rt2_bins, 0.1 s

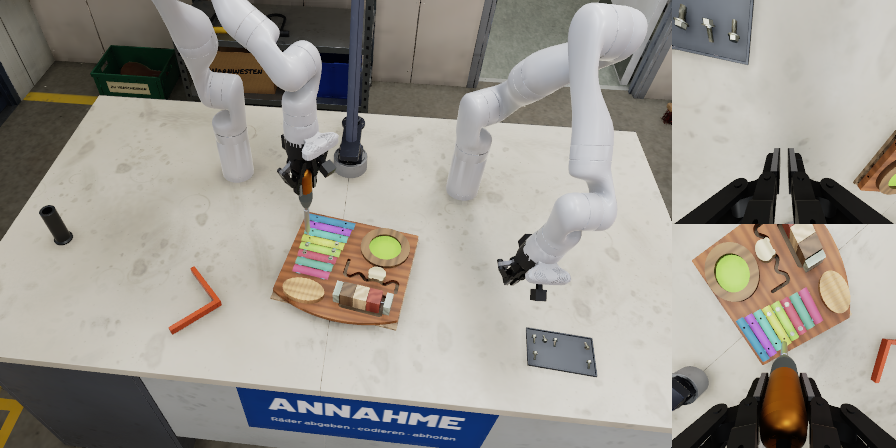R 310 -82 227, 0 1 -100, 76 -65 -1, 34. L 425 416 85, -20 -16 -97, 13 -98 14, 8. Camera 1191 88 1103, -65 -7 -75, -11 99 0

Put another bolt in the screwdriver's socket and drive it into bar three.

0 128 128 128 128 128 128 255 139 140 127 132 117 120 228
